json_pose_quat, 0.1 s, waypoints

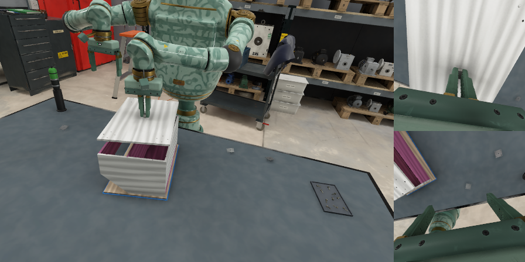R 363 -242 293, 0 0 -100, 0 -100 0, 110. L 525 20 231, -1 1 -100, 28 -96 -1, 7. Base. Camera 1128 355 574, -84 -20 -51, -29 95 10
{"right": {"position": [0.363, -0.242, 0.293], "rotation": [0.001, 1.000, 0.001, 0.001], "gripper": 0.110}, "left": {"position": [0.525, 0.020, 0.231], "rotation": [0.004, -0.990, -0.142, 0.002], "gripper": 0.007}, "base": [0.000, 0.000, 0.000]}

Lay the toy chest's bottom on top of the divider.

{"right": {"position": [0.363, -0.241, 0.294]}, "left": {"position": [0.524, 0.017, 0.196], "rotation": [-0.001, -0.993, -0.120, -0.001], "gripper": 0.000}}
